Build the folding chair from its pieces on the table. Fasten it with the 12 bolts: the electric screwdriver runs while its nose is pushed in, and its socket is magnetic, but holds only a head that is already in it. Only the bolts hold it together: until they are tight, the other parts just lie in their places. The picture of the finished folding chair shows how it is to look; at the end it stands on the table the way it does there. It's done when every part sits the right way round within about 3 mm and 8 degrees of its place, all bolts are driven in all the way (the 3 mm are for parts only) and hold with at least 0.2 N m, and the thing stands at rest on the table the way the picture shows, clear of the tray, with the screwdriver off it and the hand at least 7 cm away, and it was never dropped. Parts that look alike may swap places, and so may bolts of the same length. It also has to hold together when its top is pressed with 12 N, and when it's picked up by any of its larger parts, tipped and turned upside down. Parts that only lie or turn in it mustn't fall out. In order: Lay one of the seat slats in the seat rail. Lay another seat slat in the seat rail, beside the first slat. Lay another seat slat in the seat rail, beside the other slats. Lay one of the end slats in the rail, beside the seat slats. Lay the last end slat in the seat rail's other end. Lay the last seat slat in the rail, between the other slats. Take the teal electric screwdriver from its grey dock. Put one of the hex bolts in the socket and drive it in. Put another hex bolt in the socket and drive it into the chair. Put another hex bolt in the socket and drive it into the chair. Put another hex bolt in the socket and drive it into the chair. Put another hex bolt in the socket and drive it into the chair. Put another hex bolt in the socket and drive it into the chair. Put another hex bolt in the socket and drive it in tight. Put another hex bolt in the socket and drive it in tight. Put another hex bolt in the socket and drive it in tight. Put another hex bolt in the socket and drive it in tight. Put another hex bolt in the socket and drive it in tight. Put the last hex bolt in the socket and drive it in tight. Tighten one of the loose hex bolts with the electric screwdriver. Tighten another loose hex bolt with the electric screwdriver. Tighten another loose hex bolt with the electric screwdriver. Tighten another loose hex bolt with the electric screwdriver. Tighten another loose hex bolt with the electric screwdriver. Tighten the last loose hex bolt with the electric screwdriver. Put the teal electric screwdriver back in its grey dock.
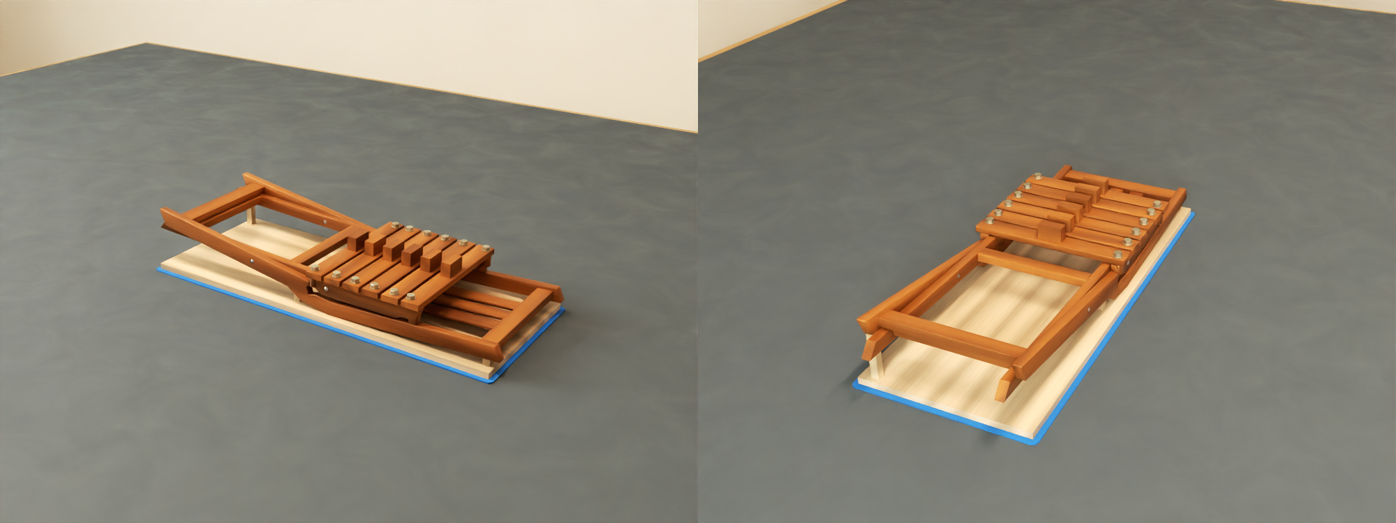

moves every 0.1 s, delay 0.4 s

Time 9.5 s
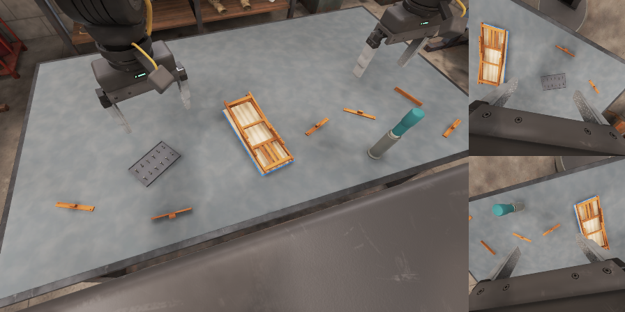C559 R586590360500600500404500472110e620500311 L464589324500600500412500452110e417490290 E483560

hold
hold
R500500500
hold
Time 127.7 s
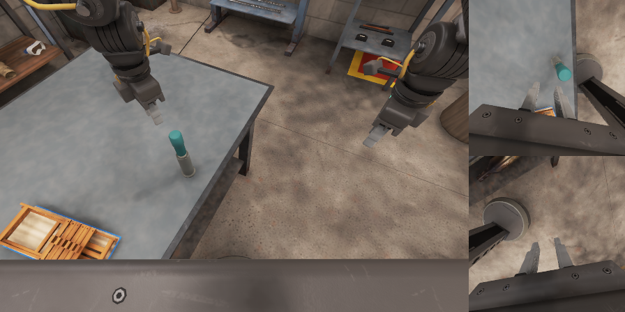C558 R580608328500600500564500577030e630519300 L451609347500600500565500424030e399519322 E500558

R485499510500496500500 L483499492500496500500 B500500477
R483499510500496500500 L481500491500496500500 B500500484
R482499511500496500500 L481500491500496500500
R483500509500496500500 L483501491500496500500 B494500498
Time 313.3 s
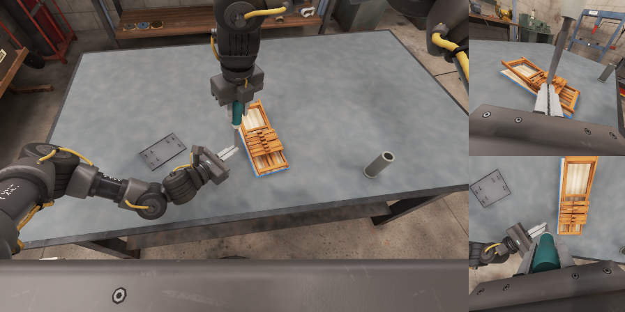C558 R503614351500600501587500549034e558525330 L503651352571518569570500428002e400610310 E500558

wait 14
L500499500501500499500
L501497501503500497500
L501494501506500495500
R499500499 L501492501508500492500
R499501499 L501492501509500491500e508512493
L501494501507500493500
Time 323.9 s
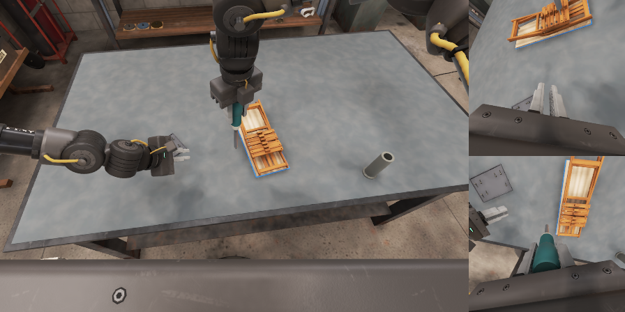C558 R503615351500600502583499555034e558524330 L460658351547576545497552415012e374567313 E500558

R530519511500503500500 L462514512486527525500
R522520507 L467517511486525521500
R513519505500502500500 L472519508487522518500
R506515502500502500500 L482518505491515512500
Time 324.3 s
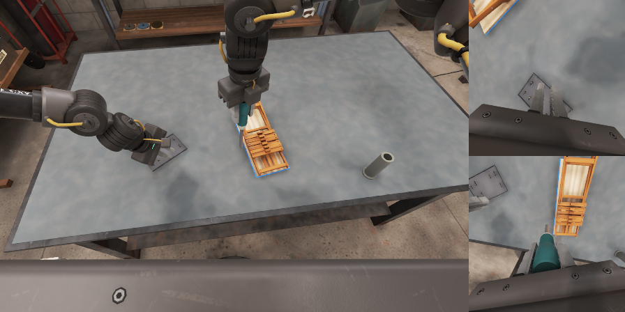C558 R509616353500600502585499553034e563525330 L447661354529592527457537418012e380559318 E500558

R503511501 L491515502
R501505500 L497510500
L499506499
R499500499 L500502500500500500500
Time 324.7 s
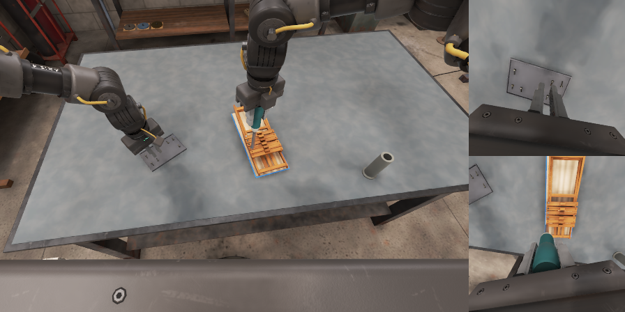C558 R518625356499600501587500550034e570532332 L432668358503600502423504436012e397556328 E500558

hold
hold
hold
hold
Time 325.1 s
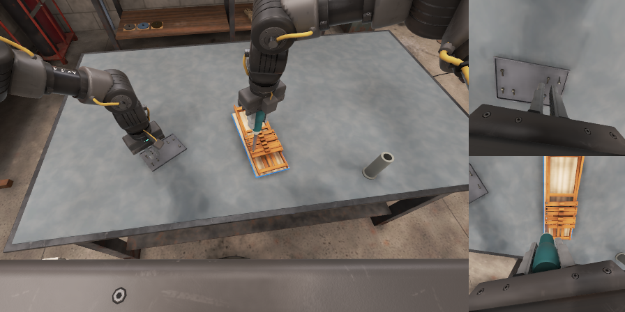C558 R519627356499600501587500549034e570533332 L431672358501600500421501439012e398558329 E500558

hold
hold
hold
hold
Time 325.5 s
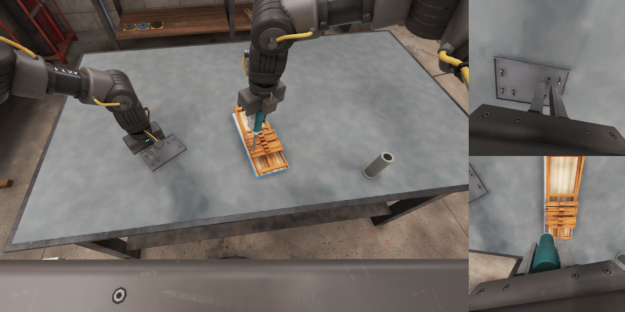C558 R519627356499600501587500549034e570533332 L431672358501600500421500439012e398558329 E500558

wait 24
R500499500 L500500499
R499501503 L501505499500502500500
R498503506 L501510499500503500500
R498505505 L501511499
R499504502 L500509498
R500502500 L500505499
R500500499
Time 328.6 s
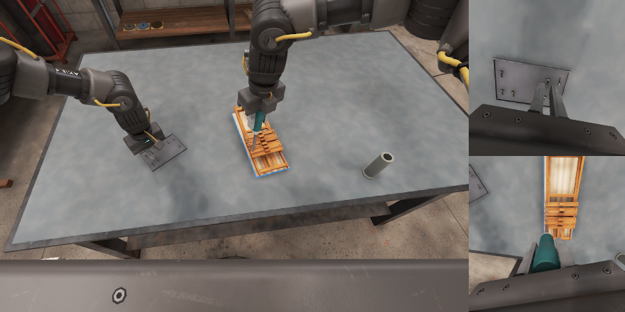C558 R518628357499600501587500549034e570533332 L431673358501600500420500440012e398558329 E500558

R500500499
R500501500
hold
hold
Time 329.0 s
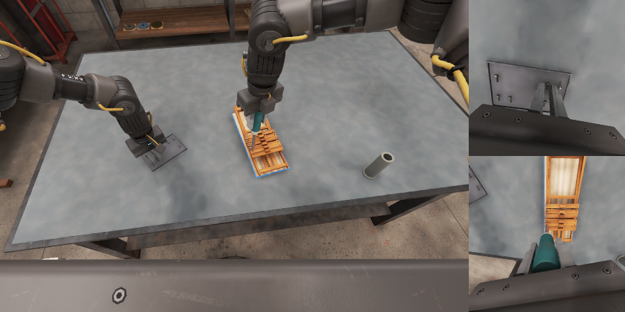C558 R518629358499600501587500549034e569535333 L431676358500600500419500441012e399561329 E500558

R500500500
hold
hold
R500500500
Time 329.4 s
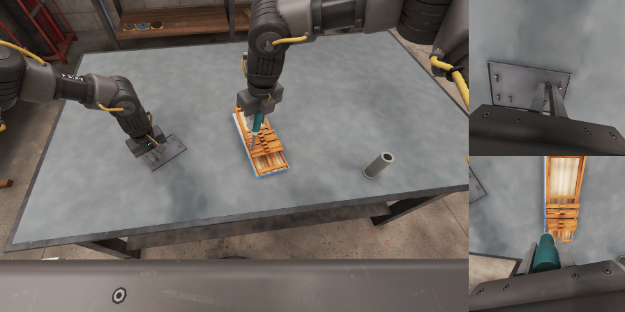C558 R518630358499600501587500549034e569535333 L431676358500600500419500441012e399561329 E500558

hold
R500501500
hold
hold
hold
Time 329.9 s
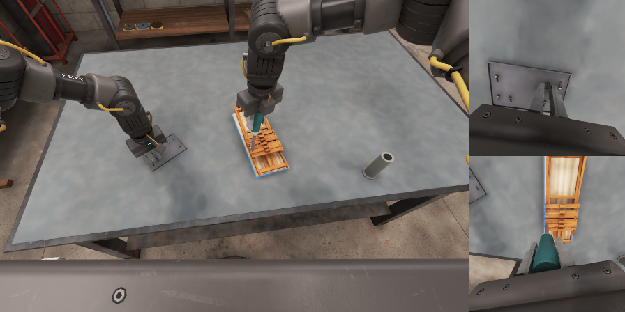C558 R518630358499600501587500549034e569536333 L431676358500600500419500441012e399561329 E500558

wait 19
R500500500
R499501501
R499501500
hold
hold
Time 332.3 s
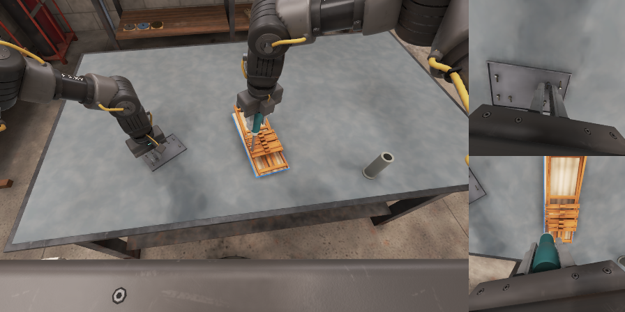C558 R518631358499600501587500549034e569536333 L431676358500600500419500441012e399561329 E500558

hold
R501500500
hold
R500500500
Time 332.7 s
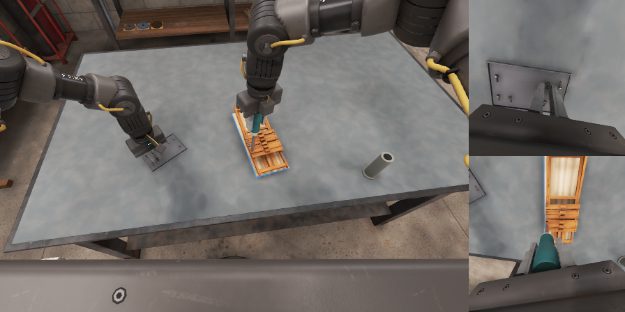C558 R518631358499600502587500549034e568536333 L431676358500600500419500441012e399561329 E500558

hold
hold
hold
hold
hold
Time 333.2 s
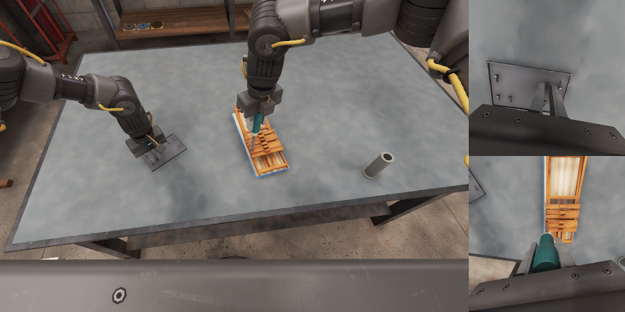C558 R518632358499600501587500549034e568536333 L431676358500600500419500441012e399561329 E500558

hold
hold
hold
hold
hold
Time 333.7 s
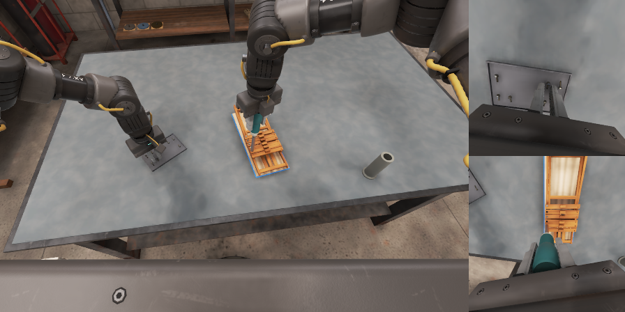C558 R518632358499600501587500549034e568536333 L431676358500600500419500441012e399561329 E500558

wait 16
R500498499
hold
hold
R500500500
R500500499
hold
R501499499
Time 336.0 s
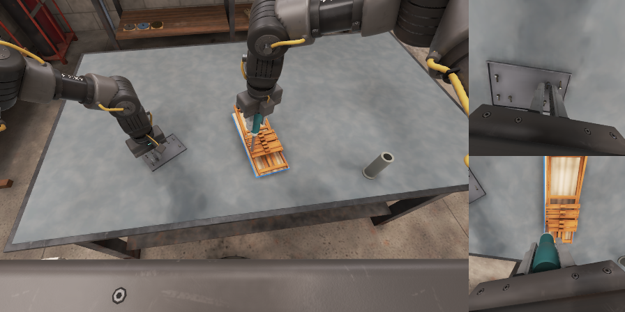C558 R518631358499600501587500549034e568536333 L431676358500600500419500441012e399561329 E500558

hold
R500499500
R498499500
R499499499
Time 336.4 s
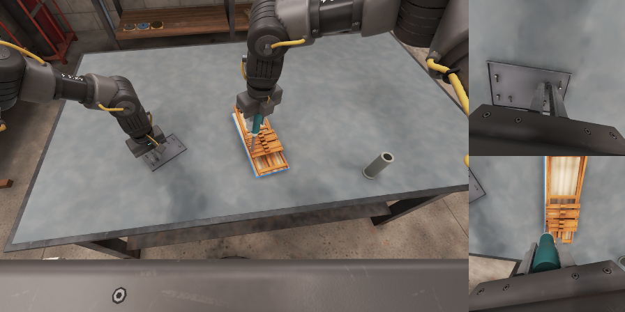C558 R518632358500600502587500549034e568536333 L431676358500600500419500441012e399561329 E500558

hold
R501499500
hold
R500500501
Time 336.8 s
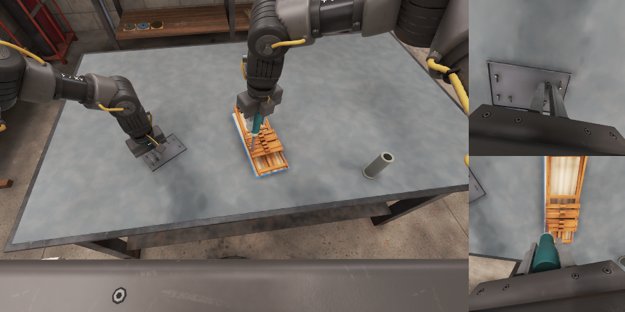C558 R518632358499600501587500549034e568536333 L431676358500600500419500441012e399561329 E500558

R499500500
hold
R500499499
hold
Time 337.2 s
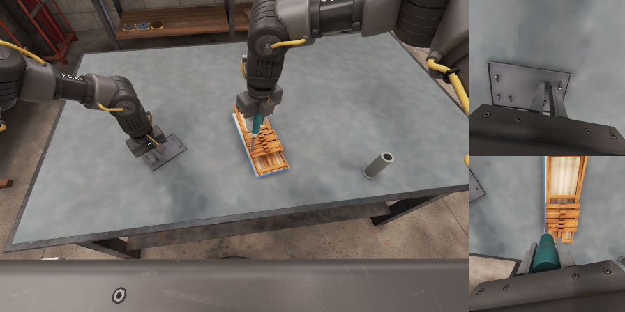C558 R518632358499600501587500549034e568536333 L431676358500600500419500441012e399561329 E500558

hold
hold
hold
hold
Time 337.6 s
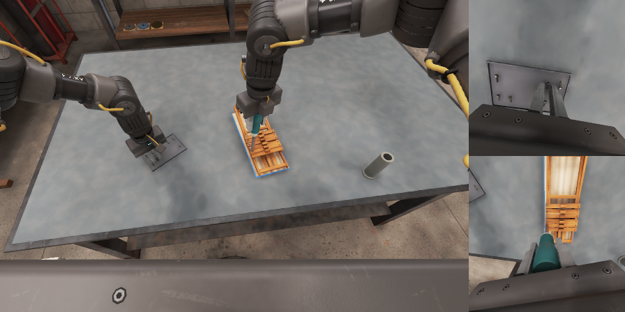C558 R518632358500600501587500549034e568536333 L431676358501600500419500441012e399561329 E500558

hold
hold
hold
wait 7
R500500500
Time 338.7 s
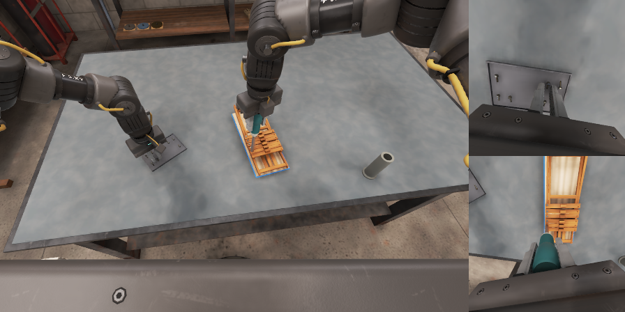C558 R518632358500600501587500549034e568536333 L431676358500600500419500441012e399561329 E500558

hold
R500501500
hold
hold
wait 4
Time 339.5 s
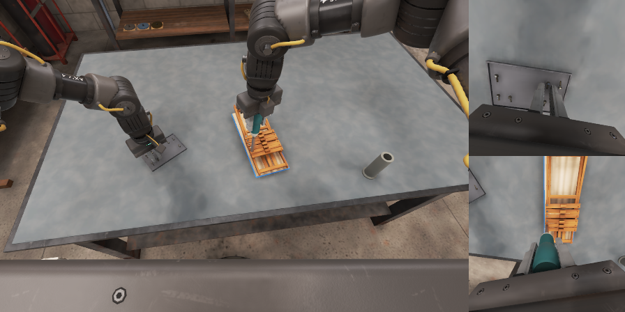C558 R518632358500600501587500549034e568537333 L431676358500600500419500441012e399561330 E500558

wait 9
L500501500500500500488
R500502499
R500503499
R500504499
R500504500
R500504500
hold
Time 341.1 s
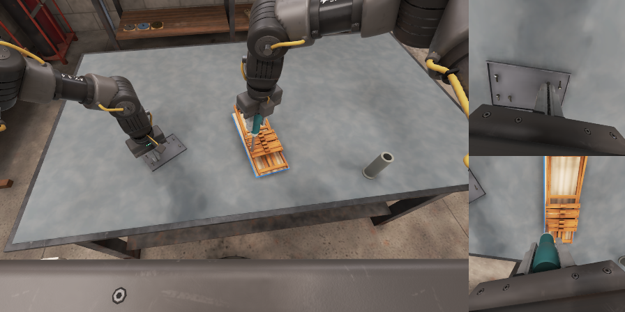C558 R518632358500600502587499549034e568537334 L431676358500600500419500441001e399561330 E500558

hold
R500503500
L500496500
R500504500 L500490500
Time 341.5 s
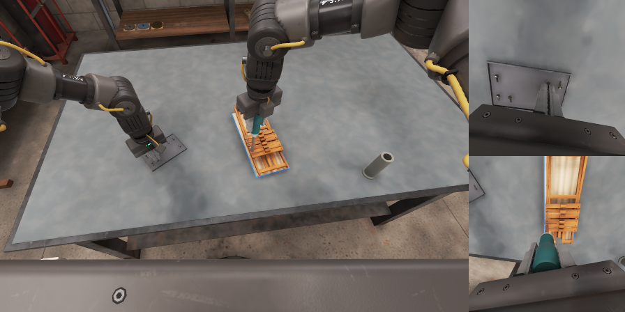C558 R518632358500600502587499549034e568537334 L431676358501600500419500441002e399561330 E500558

R500504500 L508481499503494496500
L518475498507486491500
R500503500 L529477496511478485500
L537482495513473481500
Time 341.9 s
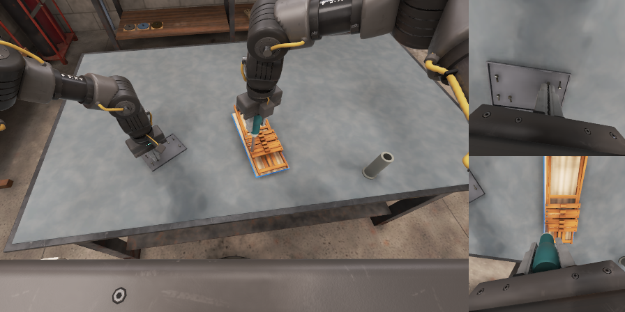C558 R518633358500600502587499549034e568537333 L431675358501600500419500441002e399560329 E500558

L543488495512471478500
L545492498510471475500
L547495498509472473500e481530484
L547496497508473472500
